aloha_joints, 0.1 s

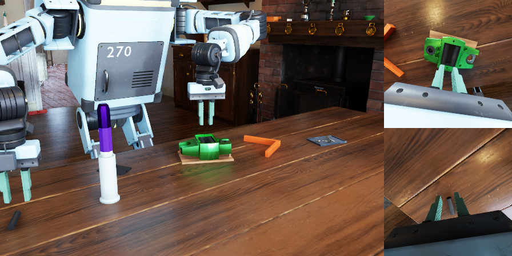R joints 76 56 -63 68 -106 80 30, 527 -496 43, 0 0 -100, 37 93 0, 30. L joints 110 23 -105 99 85 -74 -129, 463 75 114, 0 -1 -100, -43 -90 1, 19. Torso joints 447. Base. Camera 1343 -588 405, -79 55 -28, 57 82 0
[1.916, 0.407, -1.835, 1.734, 1.491, -1.300, -2.246, 0.17, 1.331, 0.982, -1.105, 1.189, -1.852, 1.388, 0.531, 0.27, 0.447, 0.000, 0.000, 0.000]

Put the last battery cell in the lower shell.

[1.916, 0.406, -1.835, 1.733, 1.490, -1.300, -2.247, 0.17, 1.336, 0.970, -1.106, 1.167, -1.854, 1.387, 0.520, 0.24, 0.447, 0.000, 0.000, 0.000]
